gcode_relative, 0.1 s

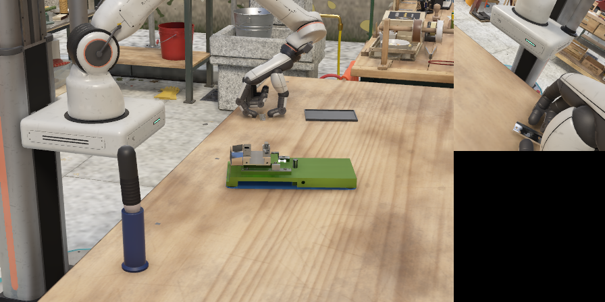R 440 289 758, 6 -19 -98, -95 -30 0, 14, tips 24 42 155, 25 91 157, 9 62 105, -14 57 94, -30 56 85. Base. Camera 963 -1733 1415, -28 90 -34, 95 30 0

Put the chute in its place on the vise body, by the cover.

G91 G1 X0.0 Y0.0 Z0.0 A0.0 B0.0 C0.0 S13.9
M100 (thumb) 0.1 -1.2 0.0
